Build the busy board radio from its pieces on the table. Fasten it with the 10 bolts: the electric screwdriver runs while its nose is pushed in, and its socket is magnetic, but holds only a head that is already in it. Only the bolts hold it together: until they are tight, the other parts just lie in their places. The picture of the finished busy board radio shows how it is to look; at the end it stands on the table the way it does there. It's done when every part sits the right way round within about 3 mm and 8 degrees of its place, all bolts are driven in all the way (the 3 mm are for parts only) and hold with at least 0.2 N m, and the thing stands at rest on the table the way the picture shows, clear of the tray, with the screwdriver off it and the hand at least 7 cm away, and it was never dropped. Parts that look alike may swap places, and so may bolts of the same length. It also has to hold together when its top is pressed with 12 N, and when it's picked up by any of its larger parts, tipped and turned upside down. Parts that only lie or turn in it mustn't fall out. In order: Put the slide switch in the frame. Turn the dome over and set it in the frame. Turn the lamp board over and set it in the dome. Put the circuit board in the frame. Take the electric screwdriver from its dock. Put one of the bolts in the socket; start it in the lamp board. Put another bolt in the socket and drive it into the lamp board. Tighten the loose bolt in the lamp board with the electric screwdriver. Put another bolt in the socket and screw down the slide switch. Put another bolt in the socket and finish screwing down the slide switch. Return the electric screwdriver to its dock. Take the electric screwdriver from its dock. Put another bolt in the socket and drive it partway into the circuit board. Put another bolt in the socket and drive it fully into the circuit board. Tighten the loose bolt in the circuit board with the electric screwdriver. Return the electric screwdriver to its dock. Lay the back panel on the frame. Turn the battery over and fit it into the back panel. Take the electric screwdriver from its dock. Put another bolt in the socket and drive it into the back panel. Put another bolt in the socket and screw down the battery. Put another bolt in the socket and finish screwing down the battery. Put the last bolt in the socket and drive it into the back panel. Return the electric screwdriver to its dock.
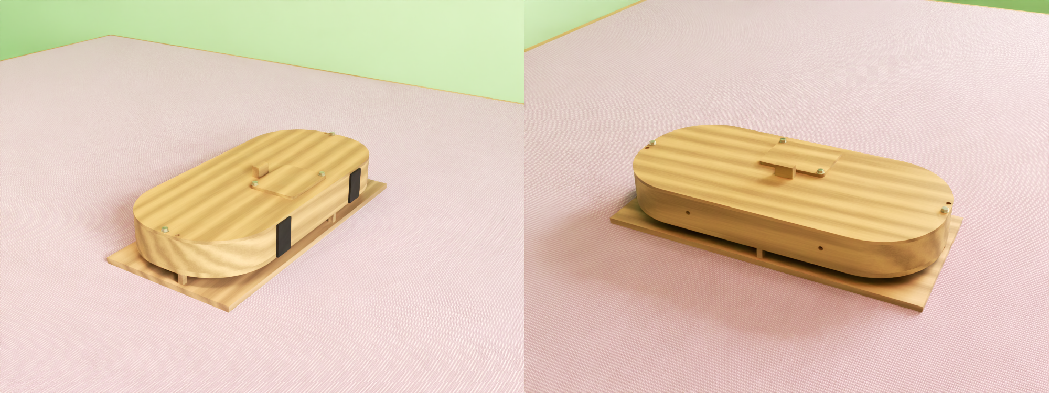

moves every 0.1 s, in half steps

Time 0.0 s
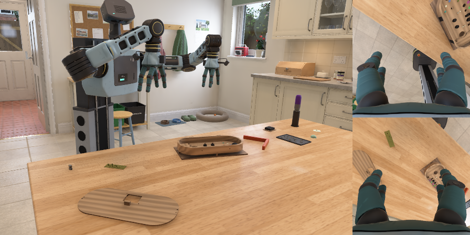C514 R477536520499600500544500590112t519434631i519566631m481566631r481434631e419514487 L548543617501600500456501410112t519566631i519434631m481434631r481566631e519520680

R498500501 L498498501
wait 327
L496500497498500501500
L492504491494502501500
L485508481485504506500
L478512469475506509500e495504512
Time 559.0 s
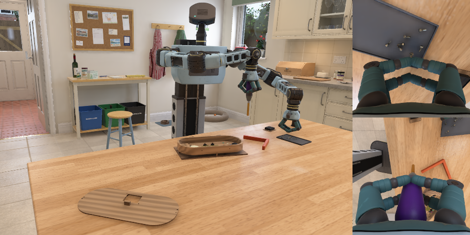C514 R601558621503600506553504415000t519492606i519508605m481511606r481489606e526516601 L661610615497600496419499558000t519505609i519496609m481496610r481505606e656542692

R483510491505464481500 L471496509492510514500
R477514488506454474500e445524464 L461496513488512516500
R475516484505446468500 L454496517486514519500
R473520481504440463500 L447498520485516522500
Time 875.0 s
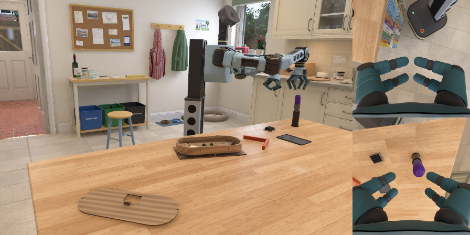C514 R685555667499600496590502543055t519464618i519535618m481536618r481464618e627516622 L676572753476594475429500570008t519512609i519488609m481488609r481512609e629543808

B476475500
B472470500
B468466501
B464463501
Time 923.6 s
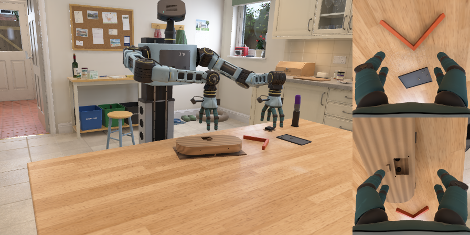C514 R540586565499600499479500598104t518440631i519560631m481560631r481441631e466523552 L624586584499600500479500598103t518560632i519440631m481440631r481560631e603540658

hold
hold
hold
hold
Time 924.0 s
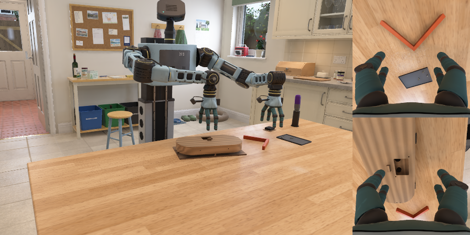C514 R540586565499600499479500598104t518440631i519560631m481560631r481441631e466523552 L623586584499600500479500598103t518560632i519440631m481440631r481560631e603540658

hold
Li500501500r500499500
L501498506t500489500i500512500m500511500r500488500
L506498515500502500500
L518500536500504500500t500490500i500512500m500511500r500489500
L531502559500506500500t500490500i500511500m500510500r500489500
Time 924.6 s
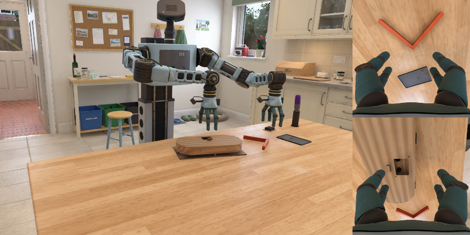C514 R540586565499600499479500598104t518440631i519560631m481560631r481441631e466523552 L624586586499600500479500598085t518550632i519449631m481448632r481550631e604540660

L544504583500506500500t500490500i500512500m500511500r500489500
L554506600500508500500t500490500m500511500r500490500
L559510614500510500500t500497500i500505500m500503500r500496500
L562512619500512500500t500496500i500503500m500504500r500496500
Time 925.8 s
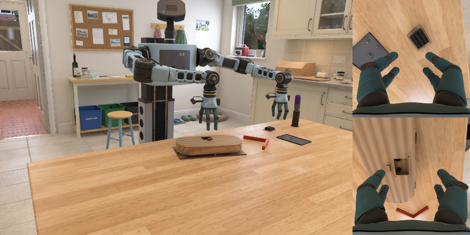C514 R540586565499600499479500598104t518440631i519560631m481560631r481441631e466523552 L654591640499600499497501600055t518536631i519465631m481465631r481535631e607523700

L512502534502502499500i500498500
hold
hold
L497498502
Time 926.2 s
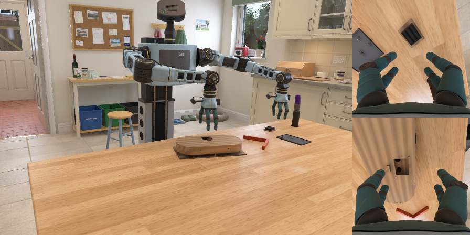C514 R540586565499600499479500598104t518440631i519560631m481560631r481441631e466523552 L656592644499600500498500600058t518537631i519463631m481463631r481537631e607521702

hold
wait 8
L496500500500506500500
L493504499500512500500
L488510495500526500500
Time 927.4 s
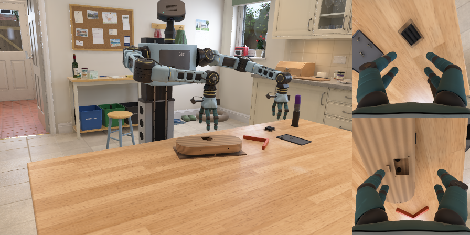C514 R540586565499600499479500598104t518440631i519560631m481560631r481441631e466523552 L656592644499600500501500600058t518537631i519463631m481463631r481537631e607521702

L484516493500542500500
L481522487500560500500
L478526485500572500500
L474528482500580500500
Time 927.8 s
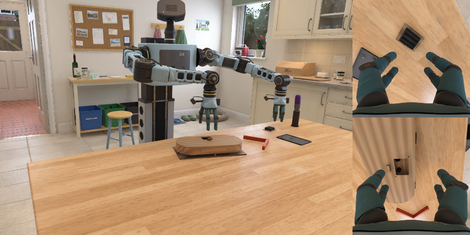C514 R540586565499600499479500598104t518440631i519560631m481560631r481441631e466523552 L653596642499600500531500595058t518537631i519463631m481463631r481537631e607523701

L474530482499580498500
L475532484499572498500
L481530487500558500500
L486524492500540500500
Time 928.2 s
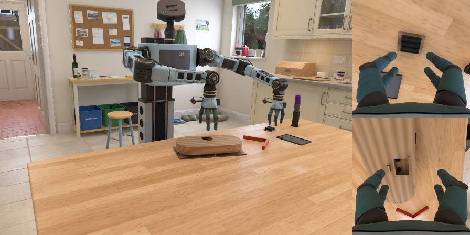C514 R540586565499600499479500598104t518440631i519560631m481560631r481441631e466523552 L650601639499600500569500573058t518537631i519463631m481463631r481537631e606526700

L491516496500524500500
L493508499
hold
hold
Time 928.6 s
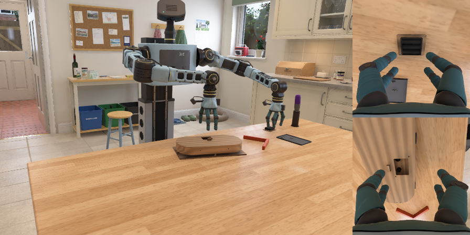C514 R540586565499600499479500598104t518440631i519560631m481560631r481441631e466523552 L648604638499600500576500565058t518537631i519463631m481463631r481537631e606527700

L498498501
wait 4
L498502501
L498506501
L498514501500502500500
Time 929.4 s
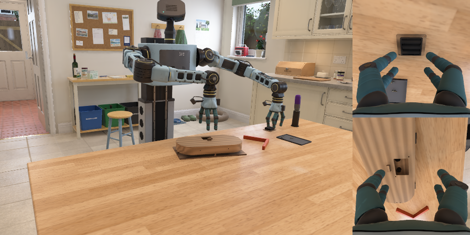C514 R540586565499600499479500598104t518440631i519560631m481560631r481441631e466523552 L649605638499600500576500565058t518537631i519463631m481463631r481537631e606528699

L497520499
L497524499
L497522499
L498518501
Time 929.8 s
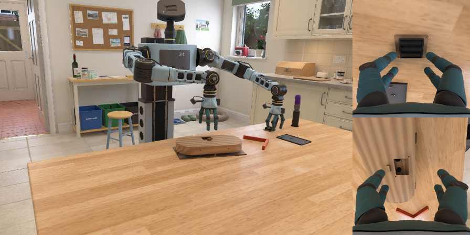C514 R540586565499600499479500598104t518440631i519560631m481560631r481441631e466523552 L649608638499600500577501564058t518537631i519463631m481463631r481537631e606530698

L496512500
L497506502
hold
hold
Lt500495500i500505500m500505500r500495500
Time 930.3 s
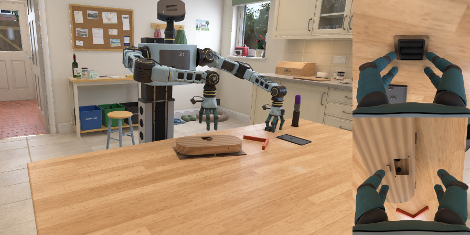C514 R540586565499600499479500598104t518440631i519560631m481560631r481441631e466523552 L649610638499600500577501564058t518537631i519463631m481463631r481537631e606531698

hold
Lt500495500i500505500m500505500
Lt500495500i500505500m500505500r500495500
Lt500495500i500505500m500505500r500495500
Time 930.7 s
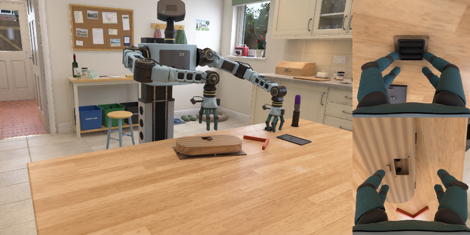C514 R540586565499600499479500598104t518440631i519560631m481560631r481441631e466523552 L649610638499600500577501564046t518531631i519469631m481469631r481531631e606531698

Lt500495500i500505500m500505500
Lt500500499i500501500m500505500r500495500
Lt500501500m500505500r500496500
Lm500505500r500496500
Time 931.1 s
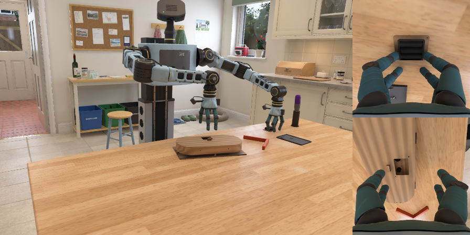C514 R540586565499600499479500598104t518440631i519560631m481560631r481441631e466523552 L649610638499600500577501564045t518531631i519469631m481474631r481527631e606531698

Lm500505500r500496500
Lm500505500r500496500
Lm500505500r500496500
Lm500505500r500496500
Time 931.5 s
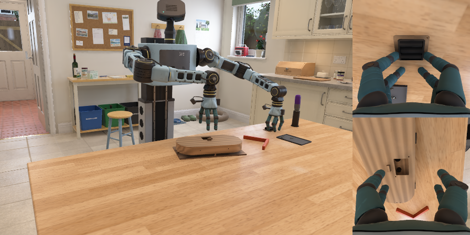C514 R540586565499600499479500598104t518440631i519560631m481560631r481441631e466523552 L649610638499600500577501564045t518531631i519469631m481480631r481522631e606531698

Lm500505500r500496500
Lm500505500r500496500
Lm500505500r500501500
Lm500505500
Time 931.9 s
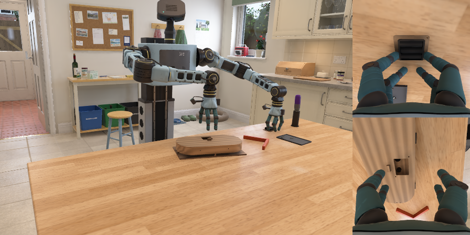C514 R540586565499600499479500598104t518440631i519560631m481560631r481441631e466523552 L649610638499600500577501564045t518531631i519469631m481485631r481520631e606531698

Lm500505500
Lm500505500
Lm500505500
Lm500505500
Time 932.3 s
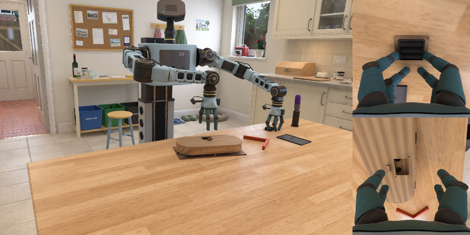C514 R540586565499600499479500598104t518440631i519560631m481560631r481441631e466523552 L649610638499600500577501564045t518531631i519469631m481490631r481521631e606531698

Lm500505500
Lm500505500
Lt500491498i500514497m500511494r500488496
Lt500482495i500527492m500521487r500475490
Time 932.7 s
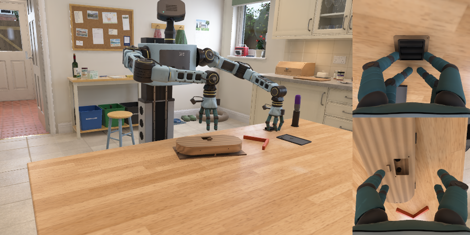C514 R540586565499600499479500598104t518440631i519560631m481560631r481441631e466523552 L649610638499600500577501564042t518529631i519471631m481498629r481517630e606531698

Lt500475491i500536485m500528479r500467483
L497494499m500521484r500475486
L496486500t500476492i500537484m500522484r500475486
L496476500
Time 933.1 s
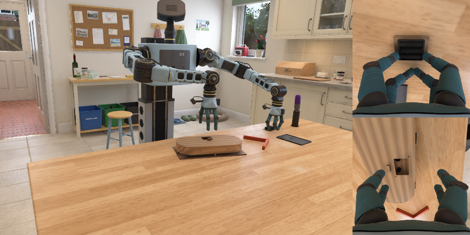C514 R540586565499600499479500598104t518440631i519560631m481560631r481441631e466523552 L649609638499600500577500564040t518527630i519472631m481502627r481512628e606531698

L497462499
L499452498
L500446500
L497446502
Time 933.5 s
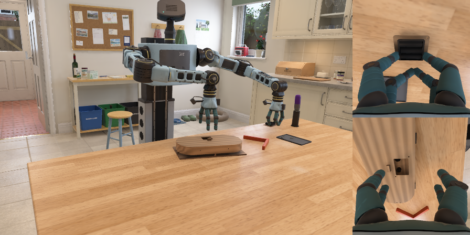C514 R540586565499600499479500598104t518440631i519560631m481560631r481441631e466523552 L649601638499600500577500564040t518527630i519472631m481502627r481512628e606527699

L496456505
L496470505
L497484502
hold
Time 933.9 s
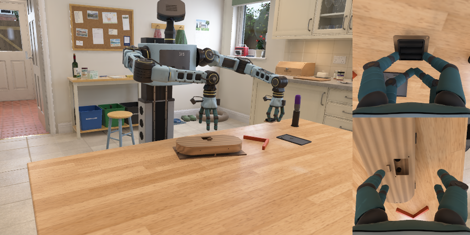C514 R540586565499600499479500598104t518440631i519560631m481560631r481441631e466523552 L648597638499600500577500564040t518527630i519472631m481502627r481512628e607524701

hold
hold
hold
hold
hold
Lt500477493
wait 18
Li500537483
hold
hold
hold
hold
hold
hold
hold
hold
hold
hold
hold
hold
hold
hold
Rt500509500i500490500m500491500r500509500 L497496502498498501500
R497498502503504496500t500511500i500488500m500488500r500512500 L491496500
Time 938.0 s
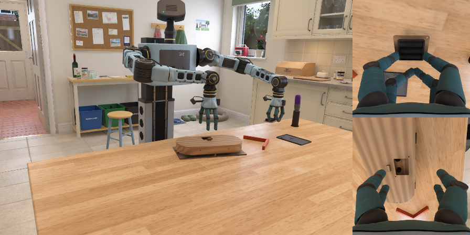C514 R540586565499600499479500598096t518444632i519556631m481557631r481444631e466523552 L648597638499600500576501565040t518528630i519472631m481502627r481512628e607524701

R495496503505510493500t500511500i500488500 L485496497497494504500
R493496504509516488500t500510500i500488500m500489500r500511500 L475496489496488509500
R493494504514524483500t500501500i500496500m500497500r500503500 L467494482494480515500
R493494504520532478500t500512500i500481500m500481500r500518500 L455490477493474520500
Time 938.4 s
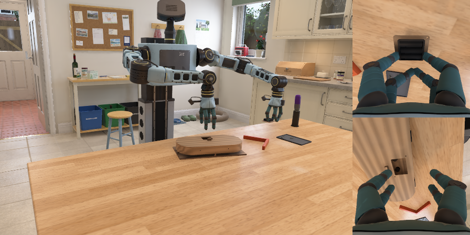C514 R540585566507600505489496599075t518454632i519545631m481546631r481454631e462524551 L644596636493600497571507570040t518528630i519472631m481502627r481512628e607524701

R494492506526540472500t500524497i500464494m500463494r500536494 L443488472490468524500
R492492507532548468500t500536492i500449483m500448484r500551483 L431486467490462531500
R491490508540554466500t500498500i500506500m500505500r500495500 L421484462490458535500t500477493e502498499
R490490506547560465500t500484502i500524503m500523503r500477503 L414486457491454542500
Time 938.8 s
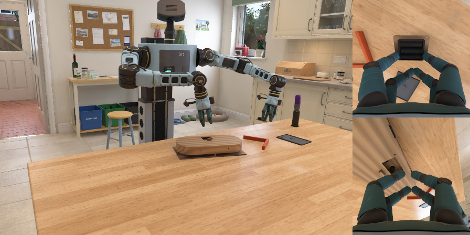C514 R539584567528594519515476596023t518475629i519514627m481515627r481485627e449529550 L633594630477597488551522583040t518528630i519472631m481502627r481512628e607524701

R491490505554562465500e407536511 L407486453493452545500
R492488507561560466500m500518501 L401484455495450549500
R493490508566556467500 L398482457498450549500
R491490509569554468500i500503500 L400482457499452551500
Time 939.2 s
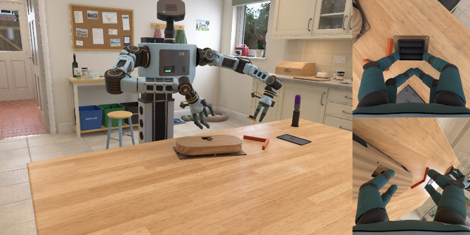C514 R539582569552579533536445575064t518459631i519540631m481540631r481460631e434535552 L618592623460589478521532592040t518528630i519472631m481502627r481512628e606523702

R490492510573550471500 L404482455502454552500
R490492510577544473500 L406484454505456554500
R492492511580538476500 L405486453506458556500
R494490510583534476500 L403484454510462559500
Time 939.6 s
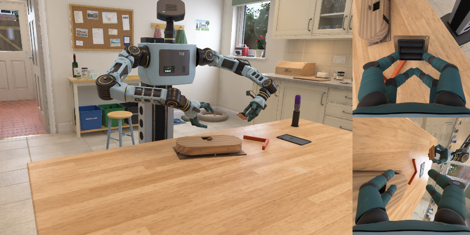C514 R538580572573551545540414532066t518459631i519541631m481541631r481459631e423543559 L601589615442574467486531594040t518528630i519472631m481502627r481512628e606526701

R498490508582528479500 L405484453510464559500
R500492512578524479500 L404484451513466559500i500537483
R505492513570518481500e498554542 L405488450515468560500
R509494516562514484500 L405488453516472562500
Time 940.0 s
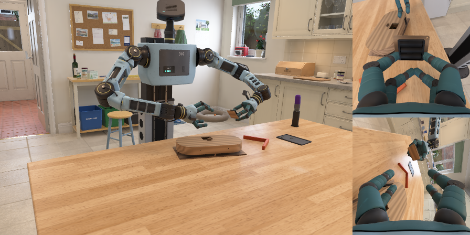C514 R539578574585517550530407480066t518459631i519541631m481541631r481459631e420552567 L583586605426551457456511589040t518528630i519472631m481502627r481512628e604533699

R513494515552508487500 L403488454519476563500
R516496516540504489500 L404486451520478564500
R516496516528502493500 L405488450522480563500
R516498516518502495500e517528522 L410488454520484560500
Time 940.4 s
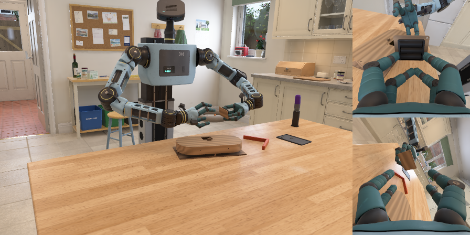C514 R541577576587502549525412459066t518459631i519541631m481541631r481459631e422559571 L568584597417530453447485583040t518528630i519472631m481502627r481512628e601544695

R515496514510502497500 L417490459520488555500
R512498509 L425492464517490550500
R508498507 L435492470515492542500
R504500503 L445494476512494534500
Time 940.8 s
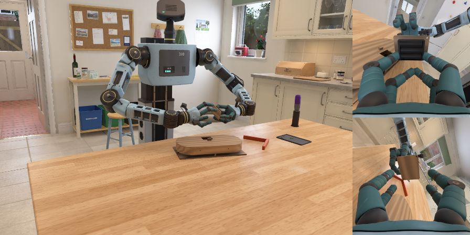C514 R544576578587498549523414455066t518459631i519541631m481541631r481459631e424561573 L554582590414508449451458576040t518528630i519472631m481502627r481512628e596553691

L458494482510496526500e484522484
L472496486506498519500
L483498491
L492500498501500506500
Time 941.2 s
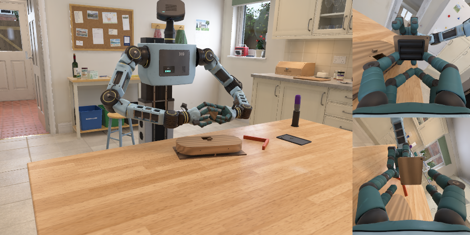C514 R544576578587498549523414455066t518459631i519541631m481541631r481459631e425561573 L549581587414500448455450574040t518528630i519472631m481502627r481512628e593557688

hold
hold
L498498501
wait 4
R499498503
R499498507
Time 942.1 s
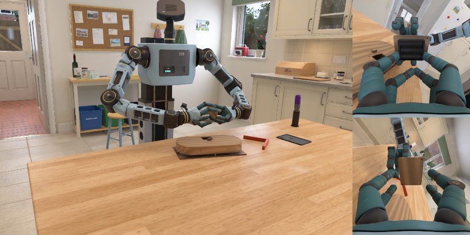C514 R544576578587498549523414455066t518459631i519541631m481541631r481459631e425561573 L549581587414500448456449574040t518528630i519472631m481502627r481512628e593557688

R501496513500498500500
R503494521
R505492520
R505492518500498500500
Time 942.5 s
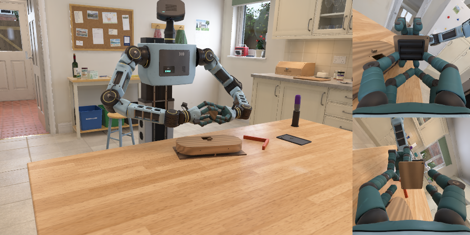C514 R545576580587498549524414455066t518459631i519541631m481541631r481459631e425562574 L549581587414500448456449574040t518528630i519472631m481502627r481512628e593557688

hold
hold
hold
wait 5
R502498503t500500499
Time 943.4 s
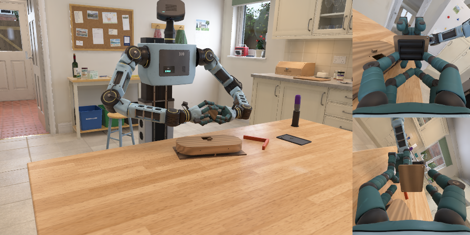C514 R545575582587499550525414455066t519459631i519541631m481541631r481459631e425561573 L549581587414500448456449574040t518528630i519472631m481502627r481512628e593557688

R504498507
R510498510
R515498514497500499500t500501500 Lt500478494
R518498515
